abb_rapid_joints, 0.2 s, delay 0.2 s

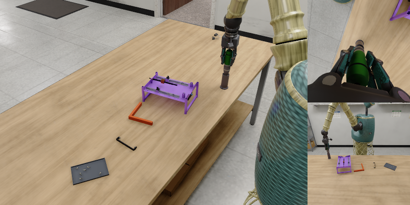R joints 164 29 -69 120 6 -27 -148, 243 -764 180, -3 -3 -100, 94 -33 -2, 35. Torso joints 607. Base. Camera 414 646 946, 14 -78 -61, -99 -15 -3
MoveAbsJ [164.3,28.5,-68.6,120.2,6.1,-27.0,-147.8], vmax, fine, tool0;
g_MoveTo 34.8;
Set_torso [606.7];
Set_base [0.0,0.0,0.0];

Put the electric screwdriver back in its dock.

MoveAbsJ [164.2,29.3,-68.5,120.1,6.0,-26.4,-147.8], vmax, fine, tool0;
g_MoveTo 0.2;
